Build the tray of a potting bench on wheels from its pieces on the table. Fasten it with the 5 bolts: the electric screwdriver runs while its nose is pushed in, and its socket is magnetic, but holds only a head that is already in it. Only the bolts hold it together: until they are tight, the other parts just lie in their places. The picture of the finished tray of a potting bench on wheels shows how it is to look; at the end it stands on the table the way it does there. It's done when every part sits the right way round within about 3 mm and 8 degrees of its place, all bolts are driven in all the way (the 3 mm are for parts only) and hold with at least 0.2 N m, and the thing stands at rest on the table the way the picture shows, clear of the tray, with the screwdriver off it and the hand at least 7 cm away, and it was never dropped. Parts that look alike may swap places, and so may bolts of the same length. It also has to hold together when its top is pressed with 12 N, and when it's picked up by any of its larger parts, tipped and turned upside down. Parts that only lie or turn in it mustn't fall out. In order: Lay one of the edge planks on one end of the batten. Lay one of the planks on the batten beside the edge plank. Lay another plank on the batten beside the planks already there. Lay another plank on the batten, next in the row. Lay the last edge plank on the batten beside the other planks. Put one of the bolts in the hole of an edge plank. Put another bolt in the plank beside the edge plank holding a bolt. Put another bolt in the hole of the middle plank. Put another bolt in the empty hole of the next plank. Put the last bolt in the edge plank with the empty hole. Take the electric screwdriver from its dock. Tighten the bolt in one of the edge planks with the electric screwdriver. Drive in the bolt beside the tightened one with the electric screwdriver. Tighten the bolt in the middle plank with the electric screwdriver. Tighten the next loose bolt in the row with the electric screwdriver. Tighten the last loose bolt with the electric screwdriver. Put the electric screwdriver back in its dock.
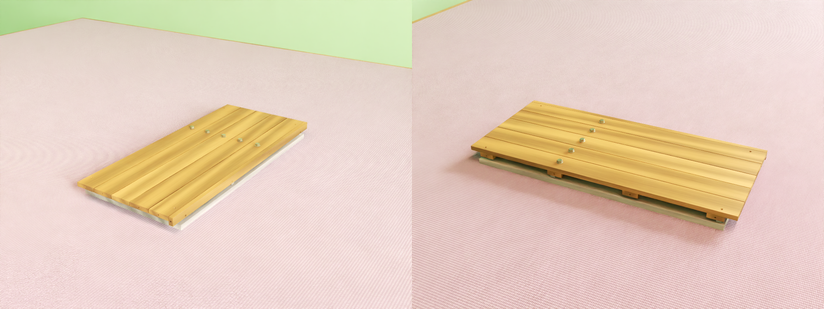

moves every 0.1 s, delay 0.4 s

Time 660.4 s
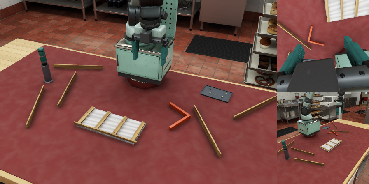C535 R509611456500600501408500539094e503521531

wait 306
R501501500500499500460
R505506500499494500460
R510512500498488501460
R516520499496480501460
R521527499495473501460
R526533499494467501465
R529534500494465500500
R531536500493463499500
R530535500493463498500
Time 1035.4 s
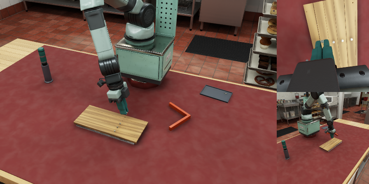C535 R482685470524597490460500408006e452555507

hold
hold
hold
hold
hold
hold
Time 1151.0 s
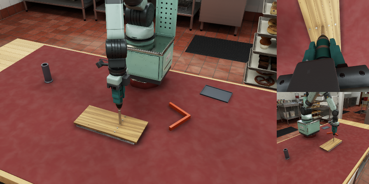C535 R479661464499600501461500408032e478535511

R500505500
R500505500
R500505500
hold
hold
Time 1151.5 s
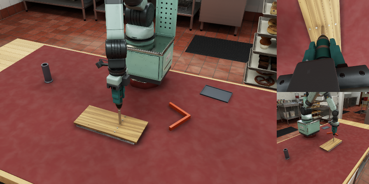C535 R478661464499600501461501408032e478536511

hold
R502504500
hold
hold
Re492503500
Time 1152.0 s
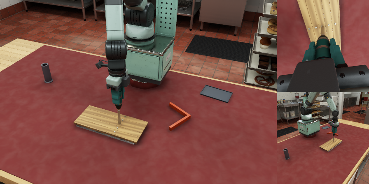C535 R478662464499600501461501408032e478536510

hold
hold
R500500500
R501498500
R501497500
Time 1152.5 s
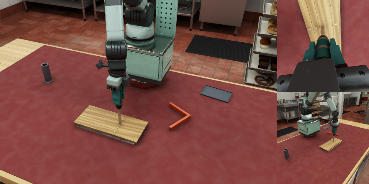C535 R478662464499600501461501408032e476537511

R501498499
hold
R500498498
hold
R501498499
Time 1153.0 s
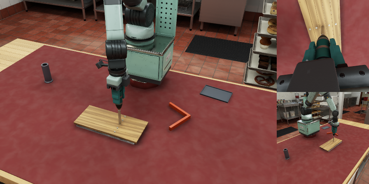C535 R479661464499600501461501408032e476536511

hold
R501498501
R501498501
R501498501
R500499501
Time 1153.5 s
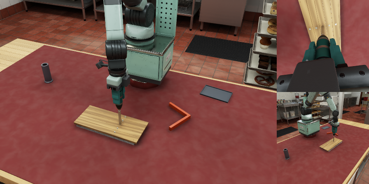C535 R479661464499600501461501408032e476536511

R499499502
R498499501
hold
R499498499
R499498499
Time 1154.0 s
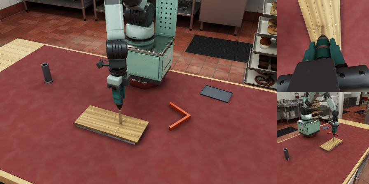C535 R479661464500600501461501408032e476536511

hold
R499499499
R500499499
R501500500
R501501501
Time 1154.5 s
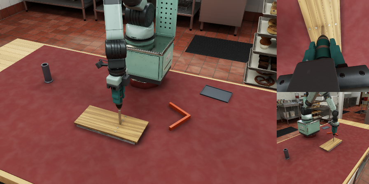C535 R478661464500600501461501408032e476536511

R500502501
R500503501
R500504501
R500504500
hold
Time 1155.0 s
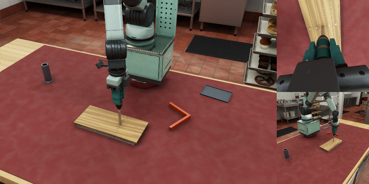C535 R479661464500600501461500408032e476536511

hold
R500503501
hold
hold
Re495503499
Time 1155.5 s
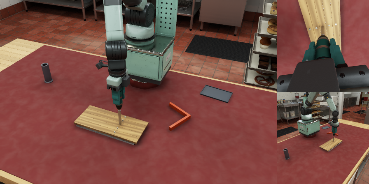C535 R478662464500600501461501408032e476537511

hold
hold
hold
R499504501
hold
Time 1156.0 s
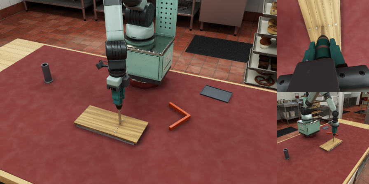C535 R479662464499600501461500408032e475537511

hold
R500503500
R500504500
hold
hold
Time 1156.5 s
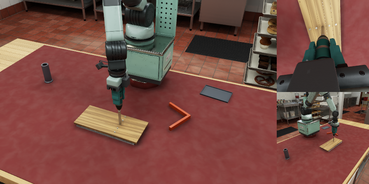C535 R478662464500600501461500408032e475537511

hold
R499504501
hold
hold
R500504501
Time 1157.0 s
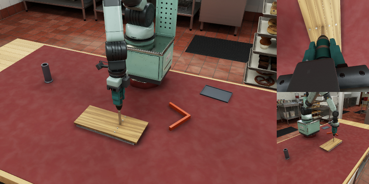C535 R478663464500600501461501408032e475537510

hold
hold
hold
R500504500
hold
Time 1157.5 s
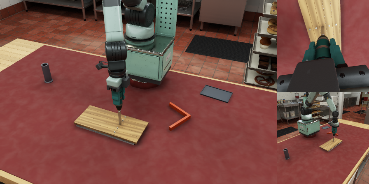C535 R478663464500600501461501408032e475537510

hold
R499504501
hold
hold
R500505501
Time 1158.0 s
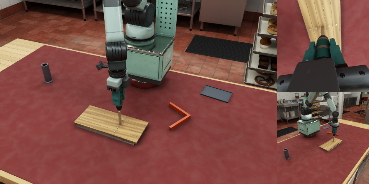C535 R479663464499600501461501408032e475537510

hold
hold
hold
hold
hold
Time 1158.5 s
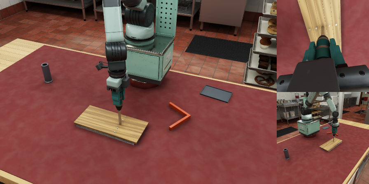C535 R478663464500600501461501408032e475538510

hold
hold
hold
hold
R499504500500502500500
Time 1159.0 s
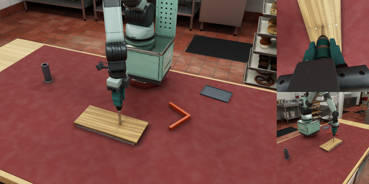C535 R478663464500600501461501408032e475538510

hold
hold
R500504501
hold
hold
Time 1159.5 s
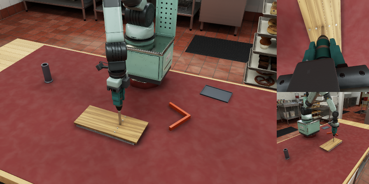C535 R478663464500600501461501408032e475538510

hold
hold
hold
hold
hold
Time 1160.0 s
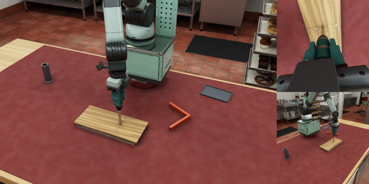C535 R478663464500600501461501408032e475538510

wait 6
R500503500
R502501499501500502500
R505500498502500505500
R510501496504500509500
R514503494505500512500
R517504493506500515500
R517505493507500515500
R517506492507500516500
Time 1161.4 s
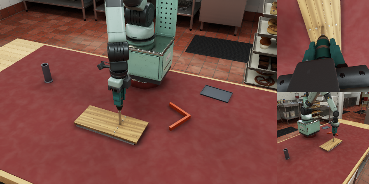C535 R480663463495600503461501408032e481538508

R517507493506500515500
R515507494505500513500
R512505495504499510500
R509503496502500507500
R507501497501500504500
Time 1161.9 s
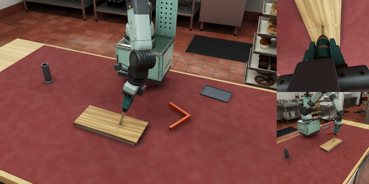C535 R490665459465592516460501408032e502545497

R505500498
R503498498
R501496499
R499493501499500498500
R496490502498500495500
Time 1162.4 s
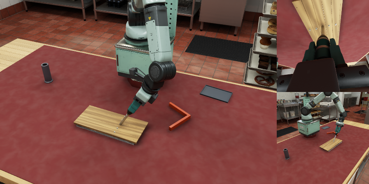C535 R494666457455587520460500408032e509550493

R492487505496500491500
R488485509494500486500
R484484514493500483500
R482485518492501482500
R483487520492501482500
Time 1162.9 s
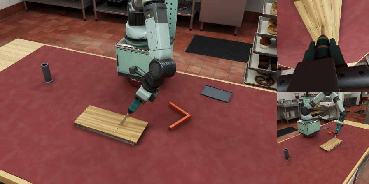C535 R493663458461590517461500408032e505545497

R485489519493500483500
R489491514495500487500
R492494509497500491500
R495496506498500495500
hold
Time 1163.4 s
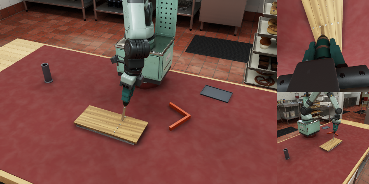C535 R485656467491600504460500408032e486532513

R499499501
hold
hold
hold
hold
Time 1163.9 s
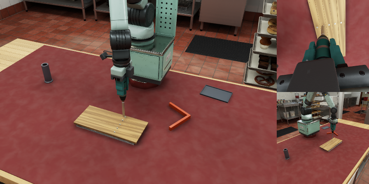C535 R482655469500600501460500408032e480530518

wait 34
R499501500
R498503500
R498506501
R497508501
R497508500
R498507500
R499506500
R500505500
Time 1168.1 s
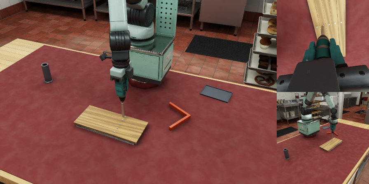C535 R481657470500600501460501408032e479532516

R500503500
R500502500
R499501500
hold
R500500499
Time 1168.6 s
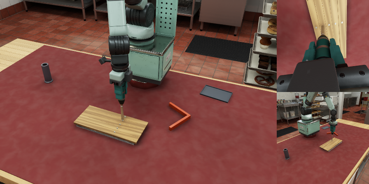C535 R481660470500600501460500408032e478533514

hold
R501500500
R501501501
hold
R500500502
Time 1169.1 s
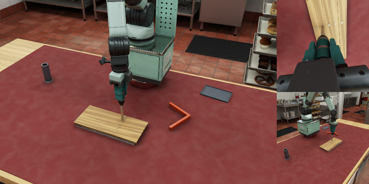C535 R481661469499600501460500408032e478534514

R499500501
hold
R499501499
R500501499
R500502500
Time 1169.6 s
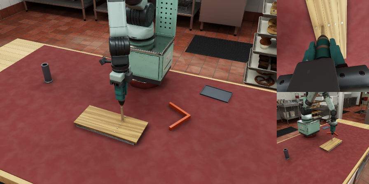C535 R481661470499600501460500408032e478533514

R500504500
R500505500
R500505500
R500505500
hold
